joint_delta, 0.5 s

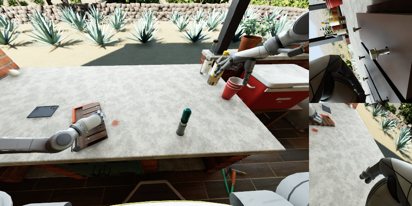R joints 121 101 -112 118 123 -51 -20, 539 -378 281, 0 0 -100, 64 77 0, 104, tips 9 -10 133, 26 112 135, 7 112 136, -11 43 71. L joints 57 87 -110 124 -59 -47 69, 535 327 41, 85 30 -44, -36 93 -6, 0, tips 19 -45 122, 19 -56 124, 7 -47 75, -11 -44 67. Torso joints 610. Base. Camera 134 -4 550, 69 -3 -72, -4 -100 0

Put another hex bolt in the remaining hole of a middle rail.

R500500500500500500500499t500500501i500500500m500500500r500500499 L499496501496500500500500t500498499i500503499m500500500r500500500
